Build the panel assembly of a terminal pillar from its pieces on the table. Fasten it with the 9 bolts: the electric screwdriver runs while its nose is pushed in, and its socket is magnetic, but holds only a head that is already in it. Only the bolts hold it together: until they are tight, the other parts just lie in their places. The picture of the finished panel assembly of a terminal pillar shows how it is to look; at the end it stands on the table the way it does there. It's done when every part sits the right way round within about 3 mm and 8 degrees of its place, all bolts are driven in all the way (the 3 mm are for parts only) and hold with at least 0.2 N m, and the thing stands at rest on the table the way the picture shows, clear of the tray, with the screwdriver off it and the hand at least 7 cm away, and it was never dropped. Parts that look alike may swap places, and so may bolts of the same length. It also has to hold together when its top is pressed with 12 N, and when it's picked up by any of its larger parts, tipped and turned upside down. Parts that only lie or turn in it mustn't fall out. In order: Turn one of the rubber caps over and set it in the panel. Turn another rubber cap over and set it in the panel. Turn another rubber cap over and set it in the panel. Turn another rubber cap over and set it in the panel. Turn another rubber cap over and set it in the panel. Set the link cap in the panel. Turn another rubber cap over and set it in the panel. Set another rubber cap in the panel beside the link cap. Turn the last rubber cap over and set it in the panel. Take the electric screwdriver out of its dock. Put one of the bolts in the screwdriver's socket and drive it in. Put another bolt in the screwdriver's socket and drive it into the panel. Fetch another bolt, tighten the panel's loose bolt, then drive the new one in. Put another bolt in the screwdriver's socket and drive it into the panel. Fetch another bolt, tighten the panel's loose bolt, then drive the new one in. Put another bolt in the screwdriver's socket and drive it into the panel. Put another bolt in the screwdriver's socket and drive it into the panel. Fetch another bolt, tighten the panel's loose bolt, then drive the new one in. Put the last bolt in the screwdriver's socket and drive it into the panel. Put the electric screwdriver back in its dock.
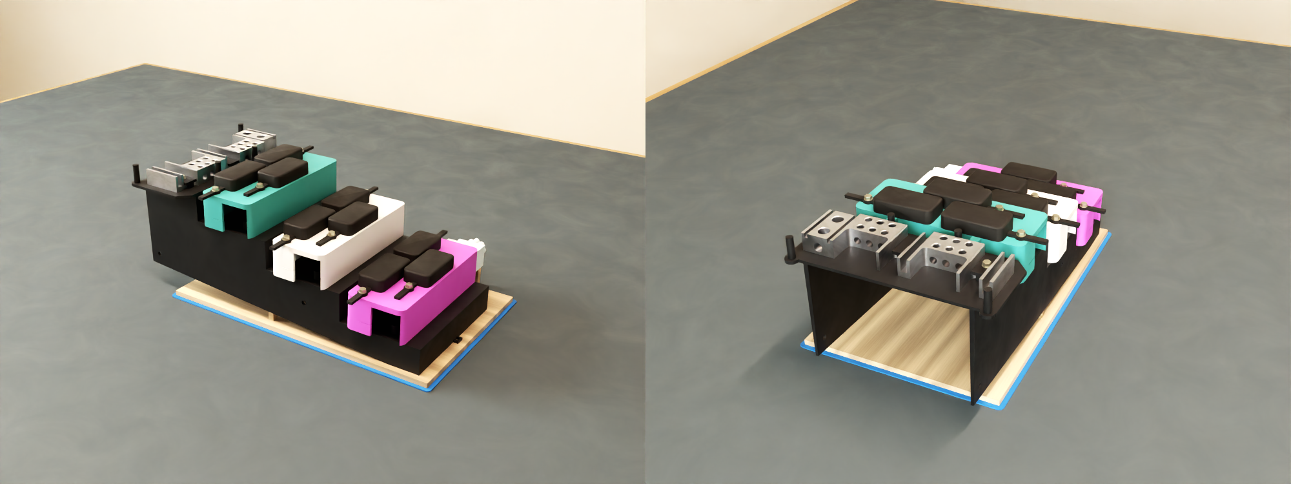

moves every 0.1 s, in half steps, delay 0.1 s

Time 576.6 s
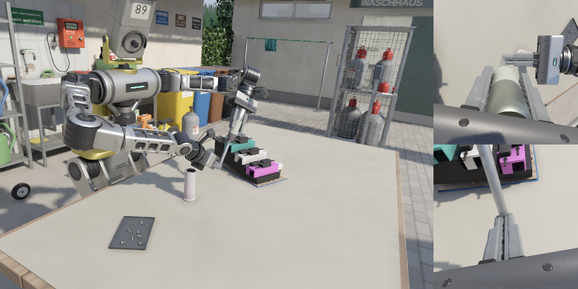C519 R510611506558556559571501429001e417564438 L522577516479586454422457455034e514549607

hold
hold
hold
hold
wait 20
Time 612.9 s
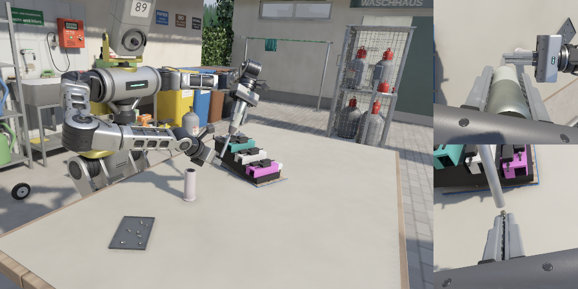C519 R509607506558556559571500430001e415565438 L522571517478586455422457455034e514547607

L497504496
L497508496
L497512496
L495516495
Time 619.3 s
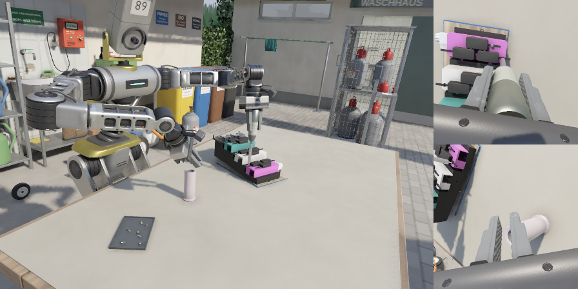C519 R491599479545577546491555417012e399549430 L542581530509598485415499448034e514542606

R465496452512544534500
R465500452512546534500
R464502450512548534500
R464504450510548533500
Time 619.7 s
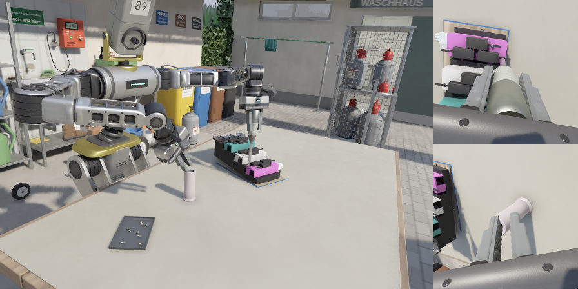C519 R483598468539584539449555433012e393546429 L542581530509598485415499448034e514542606

R463506452510548531500
R467510451507548529500
R469516453507550527500
R467520453505550528500e484490499
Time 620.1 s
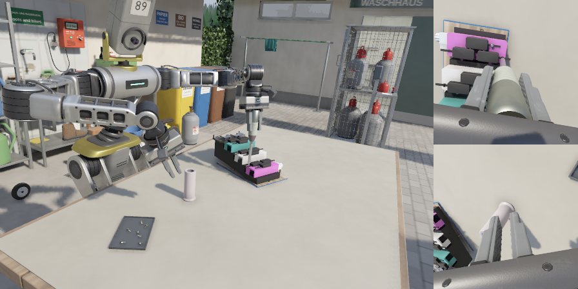C519 R475600457532589532418543462012e387544429 L542581530509598485415499448034e514542606

R463522454505552528500
R465522454505552526500
R467526451502552524500
R467528451502554522500
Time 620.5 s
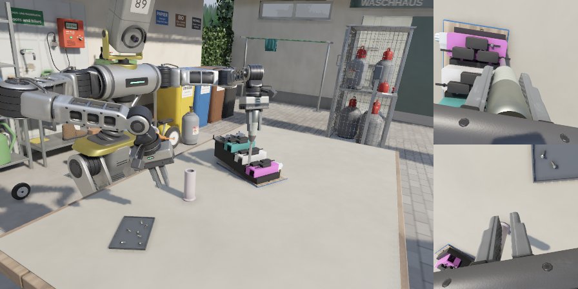C519 R468605447524594524403525499012e384543429 L542581530508598485415499448034e514541606

R465530454500554522500
R463530454500554522500
R463532452500554520500
R465534452497556517500
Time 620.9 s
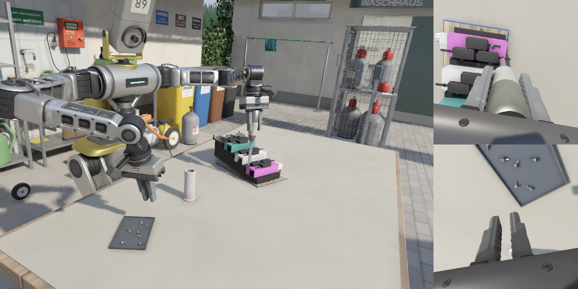C519 R460611436516597516409508540012e381544429 L542581530509598485415499448034e514541606

R465536454495556517500
R467536453495554515500
R469536455494548513500
R475534464496538511500e504500499
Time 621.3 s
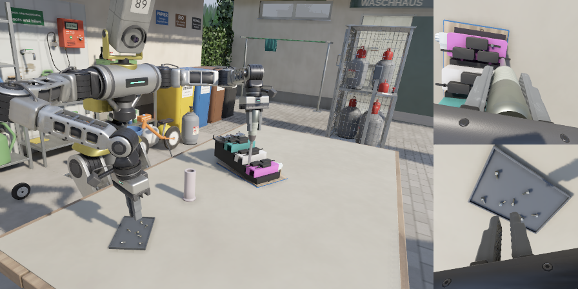C519 R452620426509599507432500573012e379545429 L542581530509598485415499448034e514541606

R481532475495528507500
R491524485496518503500
R495518495498508502500
hold
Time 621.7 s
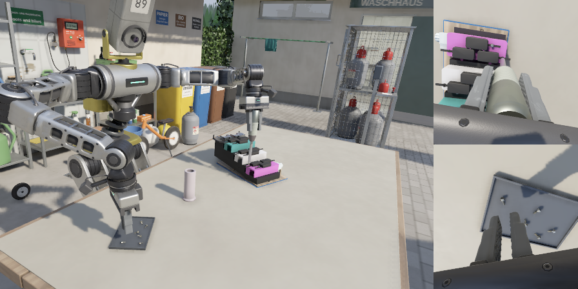C519 R449626421505600504447500585012e379546429 L542581530509598485415499448034e514541606

hold
R500500500
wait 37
R500502500
R500510498 L502500498
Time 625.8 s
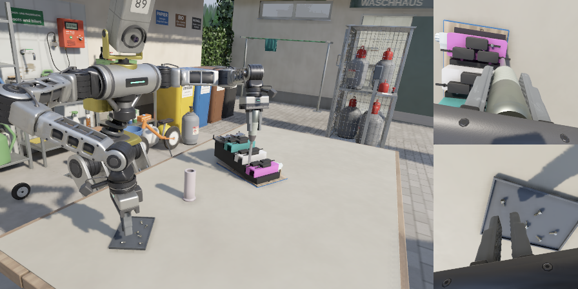C519 R449627421505600503447500585012e380546429 L542581530509598485415499448034e514541606

R500518498 L502502498
R500526500 L502504498
R500526500
R500520500 L500500500
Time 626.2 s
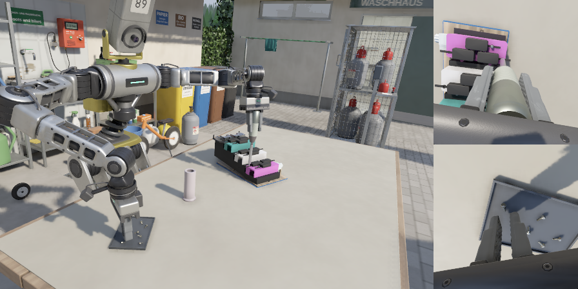C519 R449631421504600503447499585012e381548429 L542582530508598485415499448034e514541605

R500512500 L500500500
R500510500
R500508500
R500506500 L500502500
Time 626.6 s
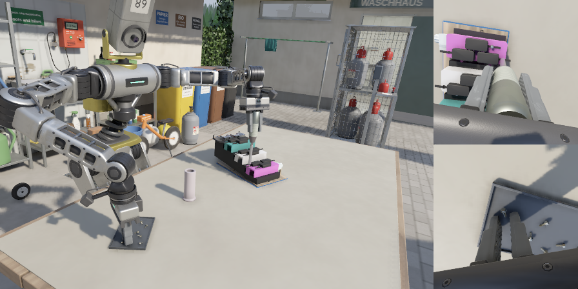C519 R449634421505600503447500585012e382549429 L542582530509598485415499448034e514541605

L498504500
R500502500 L500506500
L500508500
hold
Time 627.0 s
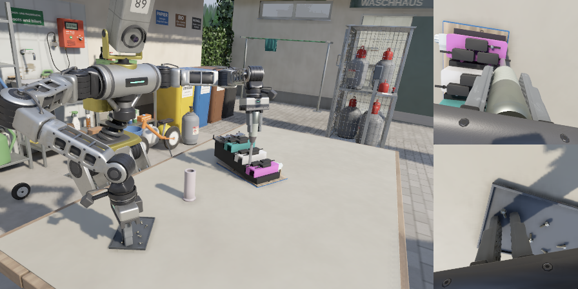C519 R449634421505600503447500585012e382549429 L542582530509598484415499448034e514541605

hold
hold
hold
hold
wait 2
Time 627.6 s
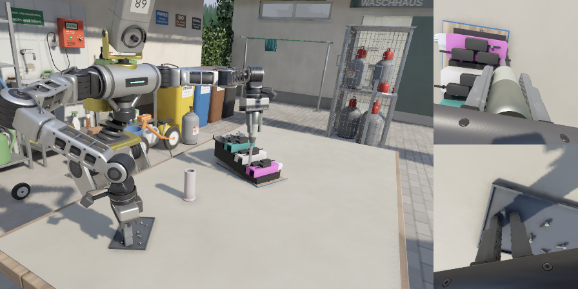C519 R449634421505600503447500585012e382549429 L542583530508598485415499448034e514542605

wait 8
L500498500
L500504500
L500510500
L500514500
